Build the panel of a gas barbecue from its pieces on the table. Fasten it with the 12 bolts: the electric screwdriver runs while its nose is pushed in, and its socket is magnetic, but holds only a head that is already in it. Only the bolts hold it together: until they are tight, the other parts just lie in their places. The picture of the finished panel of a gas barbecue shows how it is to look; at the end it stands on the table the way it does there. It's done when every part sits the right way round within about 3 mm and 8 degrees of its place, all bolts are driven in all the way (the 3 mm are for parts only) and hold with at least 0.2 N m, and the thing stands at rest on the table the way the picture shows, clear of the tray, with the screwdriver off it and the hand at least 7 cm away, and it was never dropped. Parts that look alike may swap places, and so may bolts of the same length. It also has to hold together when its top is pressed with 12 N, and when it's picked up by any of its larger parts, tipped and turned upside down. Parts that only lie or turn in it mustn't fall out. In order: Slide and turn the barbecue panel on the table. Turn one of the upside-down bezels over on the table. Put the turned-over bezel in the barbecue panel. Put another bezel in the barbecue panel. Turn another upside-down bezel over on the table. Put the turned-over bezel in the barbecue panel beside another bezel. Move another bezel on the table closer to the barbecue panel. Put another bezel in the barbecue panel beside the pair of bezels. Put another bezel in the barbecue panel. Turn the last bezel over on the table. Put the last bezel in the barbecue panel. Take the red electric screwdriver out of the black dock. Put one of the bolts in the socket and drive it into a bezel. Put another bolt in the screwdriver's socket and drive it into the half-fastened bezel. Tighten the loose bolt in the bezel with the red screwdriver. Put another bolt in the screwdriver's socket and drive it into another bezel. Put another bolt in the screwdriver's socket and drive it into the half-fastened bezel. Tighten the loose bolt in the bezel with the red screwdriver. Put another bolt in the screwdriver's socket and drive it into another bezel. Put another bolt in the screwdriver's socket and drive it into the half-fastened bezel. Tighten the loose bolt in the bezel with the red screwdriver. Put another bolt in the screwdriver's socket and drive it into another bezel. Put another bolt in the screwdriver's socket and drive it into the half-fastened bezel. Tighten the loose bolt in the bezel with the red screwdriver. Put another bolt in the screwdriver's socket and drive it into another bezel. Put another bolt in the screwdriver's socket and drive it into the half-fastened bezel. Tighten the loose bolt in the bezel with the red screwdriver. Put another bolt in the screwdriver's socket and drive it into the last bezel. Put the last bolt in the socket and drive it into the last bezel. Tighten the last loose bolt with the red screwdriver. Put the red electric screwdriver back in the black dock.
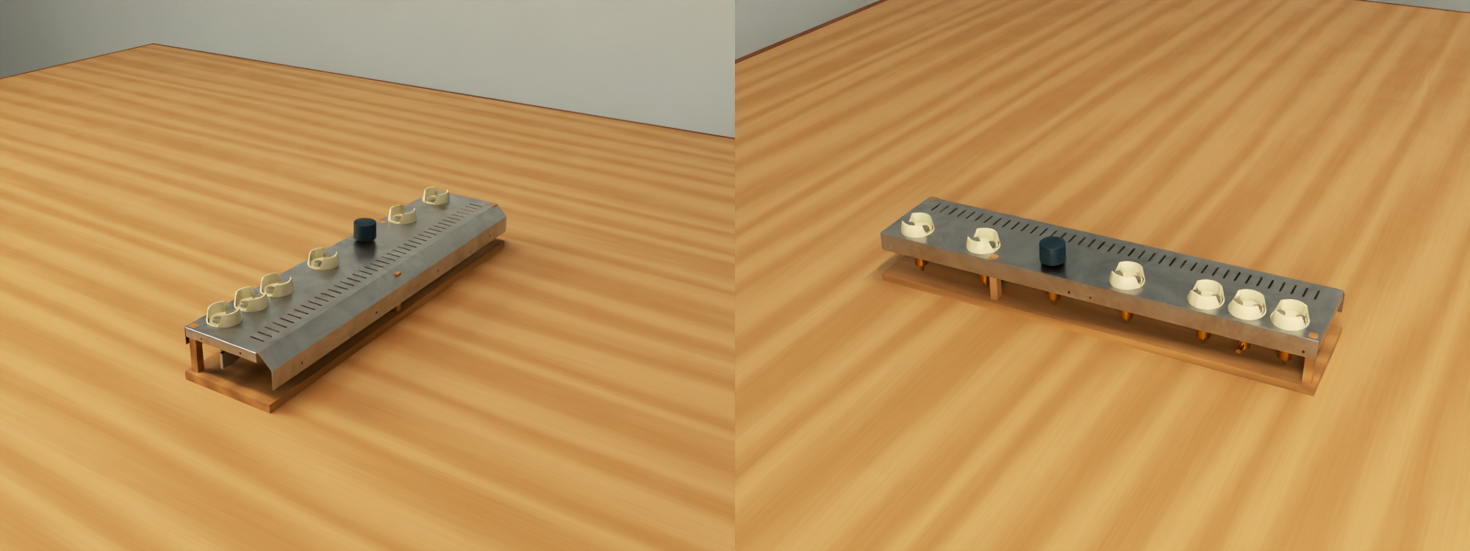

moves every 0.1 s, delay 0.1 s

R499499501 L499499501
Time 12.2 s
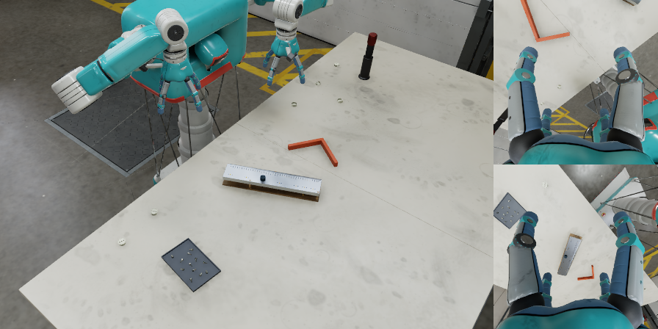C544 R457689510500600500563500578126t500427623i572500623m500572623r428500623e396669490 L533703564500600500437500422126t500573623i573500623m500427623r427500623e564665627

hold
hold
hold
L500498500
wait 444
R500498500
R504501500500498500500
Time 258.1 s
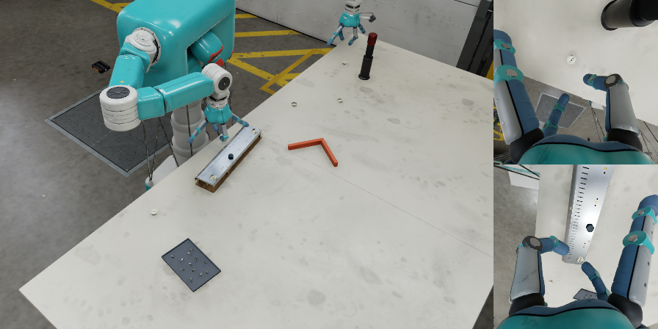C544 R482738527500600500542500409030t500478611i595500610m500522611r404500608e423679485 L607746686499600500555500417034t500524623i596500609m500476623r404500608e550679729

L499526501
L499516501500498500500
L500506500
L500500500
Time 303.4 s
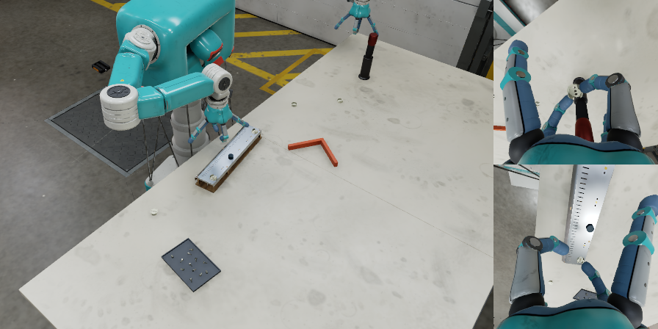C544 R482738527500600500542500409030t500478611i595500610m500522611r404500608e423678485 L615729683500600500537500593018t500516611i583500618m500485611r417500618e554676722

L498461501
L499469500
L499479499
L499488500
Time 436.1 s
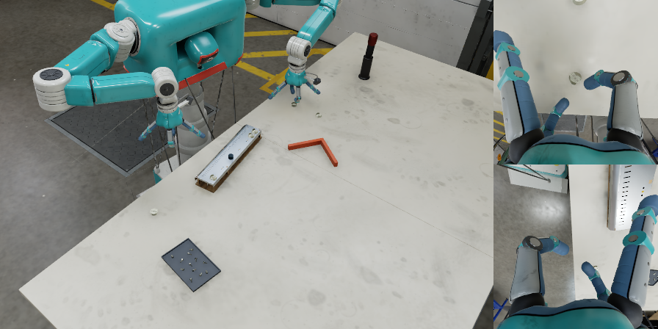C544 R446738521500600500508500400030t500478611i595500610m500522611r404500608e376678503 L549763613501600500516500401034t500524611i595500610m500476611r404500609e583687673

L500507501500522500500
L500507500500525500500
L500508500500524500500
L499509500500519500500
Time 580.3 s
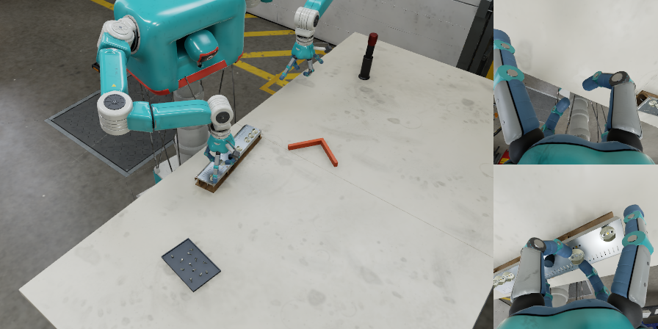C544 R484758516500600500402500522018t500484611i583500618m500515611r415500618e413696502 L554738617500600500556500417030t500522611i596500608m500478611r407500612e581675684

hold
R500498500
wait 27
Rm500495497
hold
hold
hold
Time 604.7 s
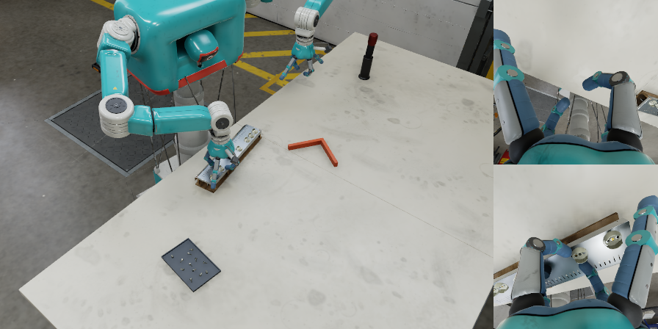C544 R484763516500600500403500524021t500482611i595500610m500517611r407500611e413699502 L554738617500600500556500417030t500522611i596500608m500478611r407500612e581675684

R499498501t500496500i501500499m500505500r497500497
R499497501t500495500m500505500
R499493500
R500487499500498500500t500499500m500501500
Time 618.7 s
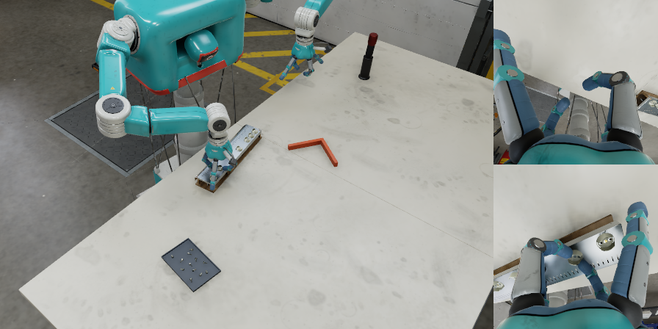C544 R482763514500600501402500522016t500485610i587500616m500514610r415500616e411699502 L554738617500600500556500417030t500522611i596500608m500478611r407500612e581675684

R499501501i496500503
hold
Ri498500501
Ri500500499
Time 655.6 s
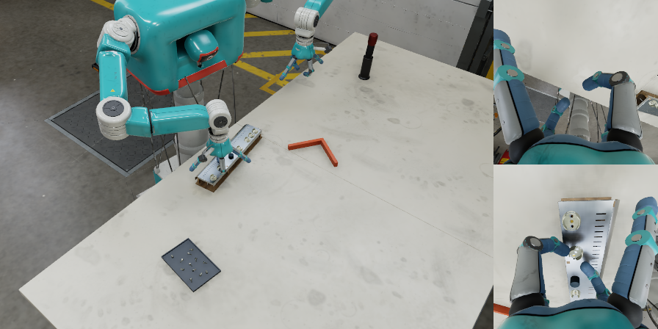C544 R483762515500600500478500598026t500480610i593500612m500519610r407500612e411702502 L554738617500600500556500417030t500522611i596500608m500478611r407500612e581675684

R499504501
hold
Rr499500499
Rt500502501m500498501
Rt500502500m500498500r501500501
Rt500502499i496500504m500496498r505500504
R499500500t500502499i495500504
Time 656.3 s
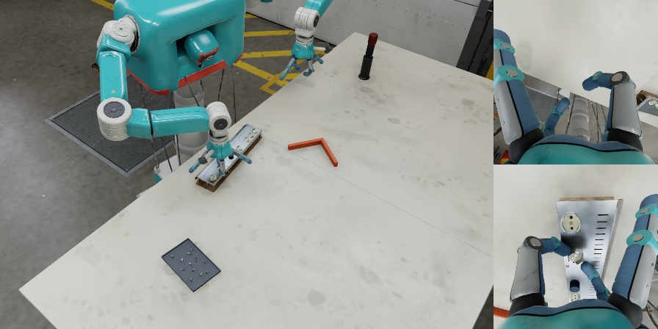C544 R483763515500600500478500598025t500481610i596500609m500519610r404500609e412703503 L554738617500600500556500417030t500522611i596500608m500478611r407500612e581675684

Ri495500504m500497499r505500504
Ri495500504r505500504
R500498501t500501500i495500504r505500504
Ri495500503m500499500r506500504
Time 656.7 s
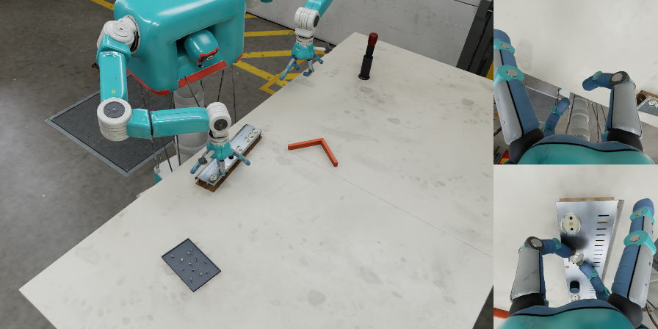C544 R483764515500600500478500598020t500482609i590500613m500516609r410500613e412703503 L554738617500600500556500417030t500522611i596500608m500478611r407500612e581675684

Rt500501500i498500501
R499497500t500501500i499500501m500499500
Ri497500502r502500501
Rt500501500i497500502m500498500r502500501
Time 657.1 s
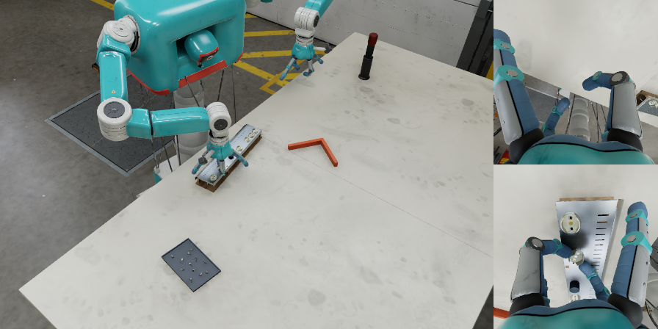C544 R483764515500600500478500598019t500483609i587500616m500516609r416500617e412703503 L554738617500600500556500417030t500522611i596500608m500478611r407500612e581675684

Ri500500499
Rt500502500i500500499
Ri499500500m500498499
Ri498500501
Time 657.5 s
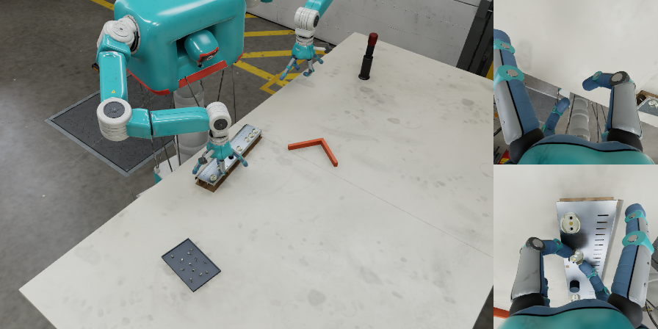C544 R483764515500600500478500598018t500484610i584500617m500515610r417500618e412703503 L554738617500600500556500417030t500522611i596500608m500478611r407500612e581675684

Rt500502499m500497499
hold
hold
R499497501t500503499
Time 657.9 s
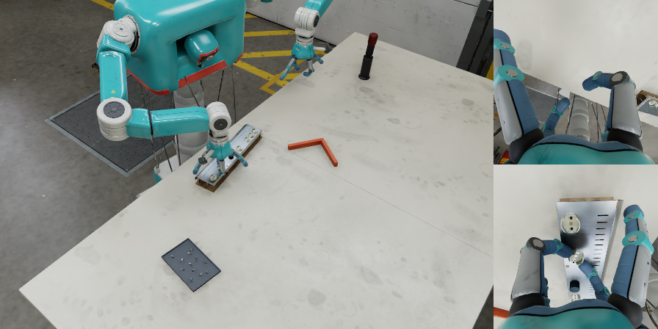C544 R483763515500600500478500598018t500484610i583500618m500515610r417500618e412703503 L554738617500600500556500417030t500522611i596500608m500478611r407500612e581675684

hold
R500497500m500496498
R500497500
R500497501
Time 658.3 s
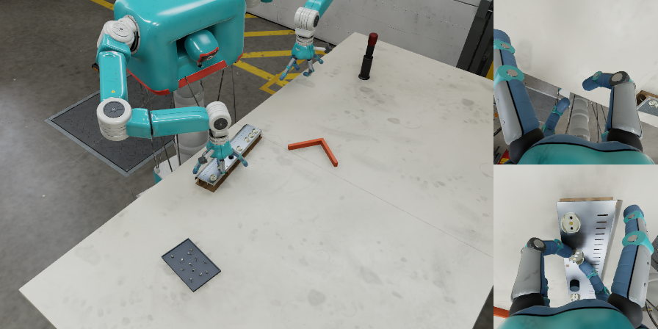C544 R483763515500600500478500598018t500484611i583500618m500516611r417500618e412703503 L554738617500600500556500417030t500522611i596500608m500478611r407500612e581675684

hold
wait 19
R500498501500498500500i501500500m500497498r499500500
R500498501500495500500t500502499i502500499r498500499
R501498501500490500500i503500498m500498499r497500498
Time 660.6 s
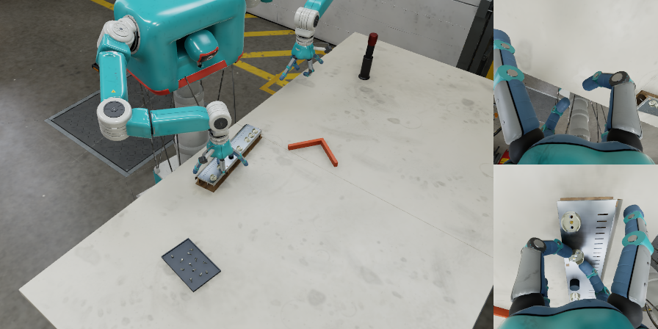C544 R483763515500600500477500597018t500484611i583500618m500516611r417500618e412702503 L554738617500600500556500417030t500522611i596500608m500478611r407500612e581675684

R502498501500486500500t500501499i503500498r497500498
R502498501500484500500i504500498r496500498
R502498501500484500500i504500498r497500498
R502498501500484500500t500501500r498500498
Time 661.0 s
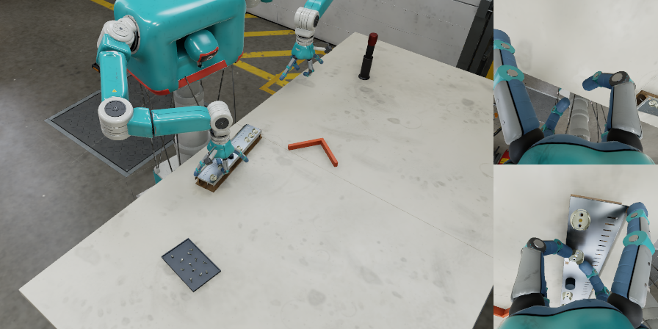C544 R483763515500600500459500591018t500484611i588500615m500516611r413500616e413702503 L554738617500600500556500417030t500522611i596500608m500478611r407500612e581675684

R502498502500484500500i501500499r496500497
R501498502500486499500i503500497
R500499501500490499500i503500498
R499500500500495500500i501500499
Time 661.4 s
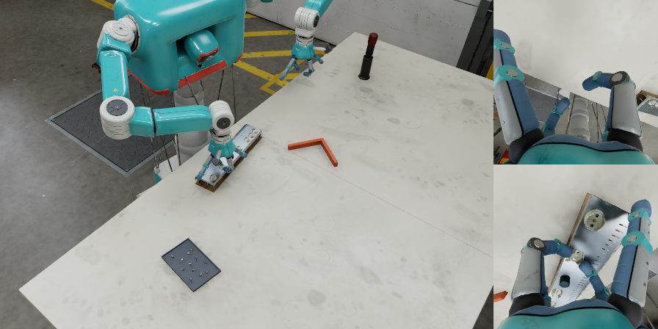C544 R484763516500600500439500579018t500484611i590500614m500515610r410500614e414701503 L554738617500600500556500417030t500522611i596500608m500478611r407500612e581675684

hold
R500499501r499500499
Rm500499500
hold
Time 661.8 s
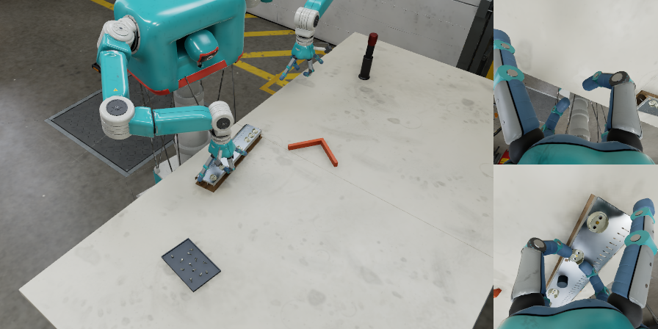C544 R484763516500600500435500576018t500484611i591500613m500515610r407500612e414701503 L554738617500600500556500417030t500522611i596500608m500478611r407500612e581675684

hold
hold
hold
hold
hold
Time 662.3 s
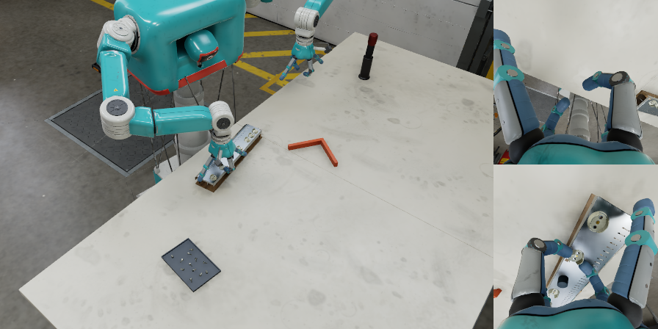C544 R484763516500600500436500576018t500484611i591500613m500515611r409500613e414701503 L554738617500600500556500417030t500522611i596500608m500478611r407500612e581675684

hold
hold
hold
hold
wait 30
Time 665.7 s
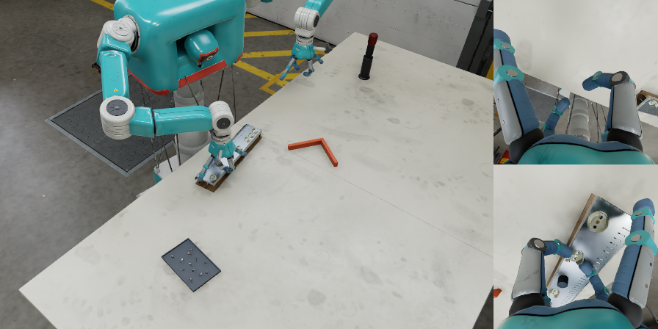C544 R484763516500600500436500576018t500484611i591500613m500515611r409500613e414701503 L554738617500600500556500417030t500522611i596500608m500478611r407500612e581675684

hold
hold
hold
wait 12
R499498501
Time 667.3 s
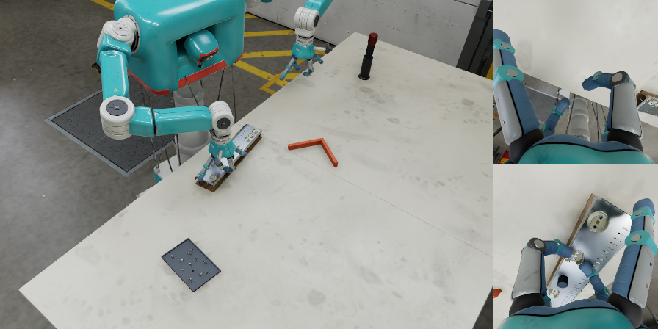C544 R484763516500600500436500576018t500484611i591500613m500515611r409500613e414701503 L554738617500600500556500417030t500522611i596500608m500478611r407500612e581675684

R499498501500499500500
R498499501
R498499501499499500500
R499498500m500498499
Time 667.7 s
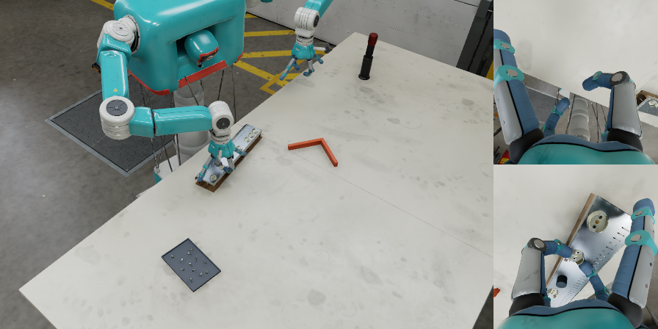C544 R484763516500600500435500576018t500484611i591500613m500515611r409500613e413701503 L554738617500600500556500417030t500522611i596500608m500478611r407500612e581675684

R500498500500500500500
hold
hold
hold
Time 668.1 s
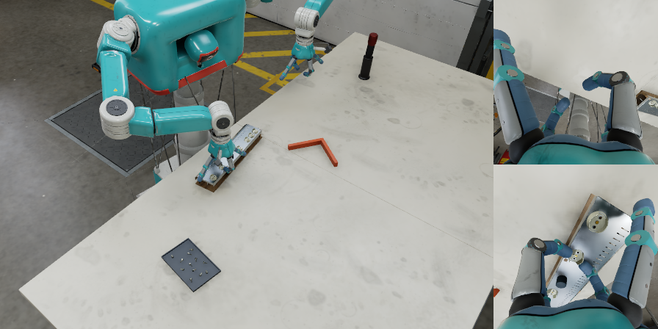C544 R484763516500600500435500576018t500484611i591500613m500515611r409500613e413701503 L554738617500600500556500417030t500522611i596500608m500478611r407500612e581675684

hold
Rm500499500
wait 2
Rt500501499
hold
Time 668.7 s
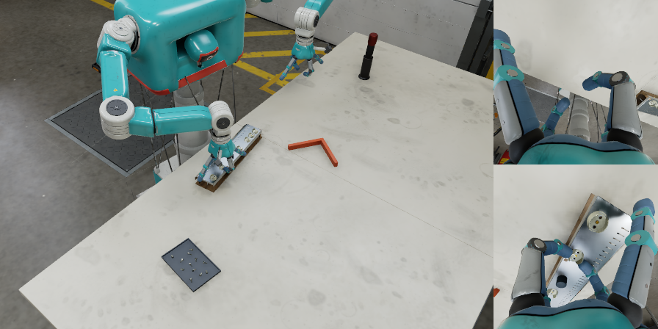C544 R484763516500600500435500576017t500484611i591500613m500515611r409500613e413701503 L554738617500600500556500417030t500522611i596500608m500478611r407500612e581675684

hold
Rt500501500
hold
hold
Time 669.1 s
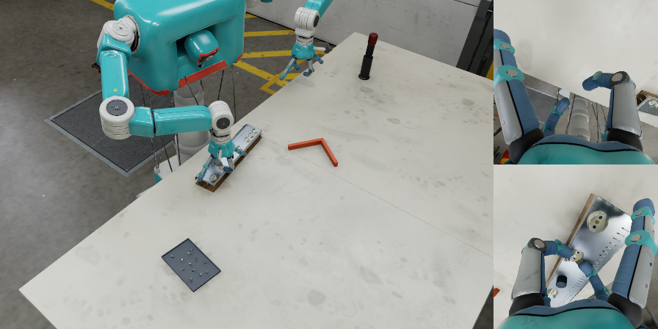C544 R484763516500600500435500576016t500485610i591500613m500515611r409500613e413701503 L554738617500600500556500417030t500522611i596500608m500478611r407500612e581675684

hold
hold
hold
hold
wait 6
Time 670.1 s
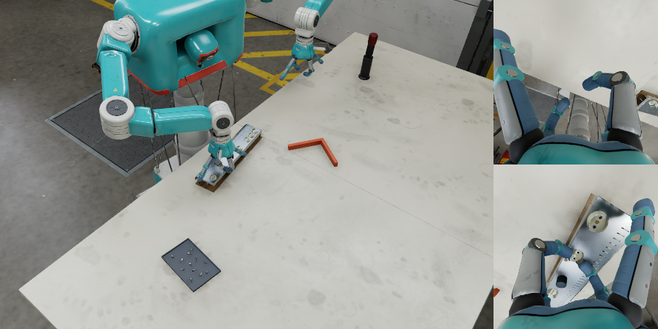C544 R484763516500600500435500576016t500485611i591500613m500515611r409500613e413701503 L554738617500600500556500417030t500522611i596500608m500478611r407500612e581675684

hold
hold
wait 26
Rm500499499
hold
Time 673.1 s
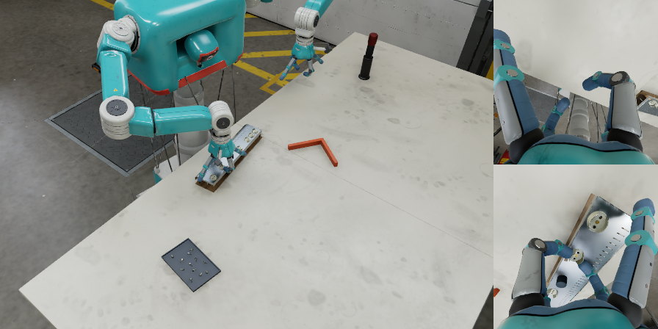C544 R484763516500600500435500576016t500485611i591500613m500515611r409500613e413701503 L554738617500600500556500417030t500522611i596500608m500478611r407500612e581675684

hold
hold
hold
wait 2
Rt500501500m500499500
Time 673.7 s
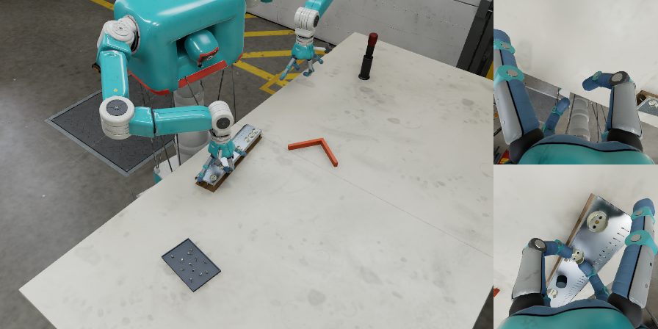C544 R484763516500600500435500576016t500485611i591500613m500514611r409500613e413701503 L554738617500600500556500417030t500522611i596500608m500478611r407500612e581675684

hold
hold
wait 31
Rt500501499
hold
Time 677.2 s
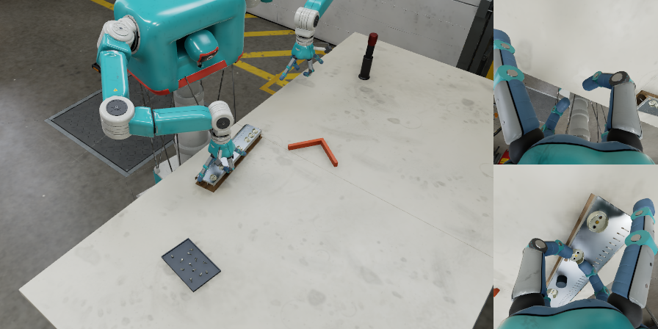C544 R484763516500600500435500576015t500486611i591500613m500515611r409500613e413701503 L554738617500600500556500417030t500522611i596500608m500478611r407500612e581675684

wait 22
Rm500498499
hold
hold
hold
hold
hold
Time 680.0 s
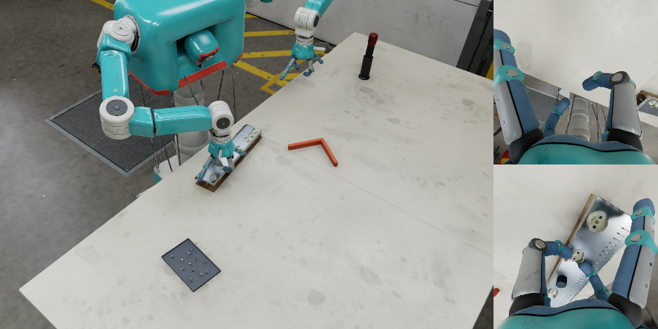C544 R484763516500600500435500576015t500486610i591500613m500514611r409500613e413701503 L554738617500600500556500417030t500522611i596500608m500478611r407500612e581675684

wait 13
Rt500500501
hold
hold
Rt500501499
hold
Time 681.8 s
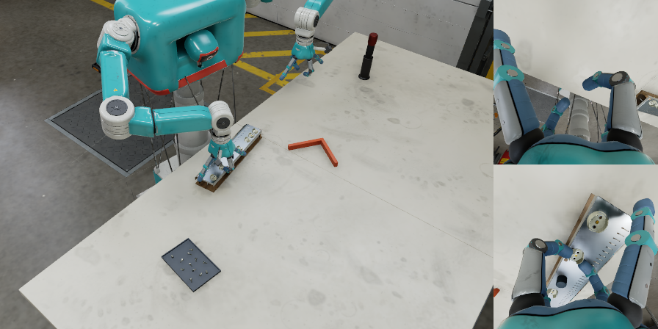C544 R484763516500600500435500576015t500486611i591500613m500514611r409500613e413701503 L554738617500600500556500417030t500522611i596500608m500478611r407500612e581675684

hold
hold
hold
hold
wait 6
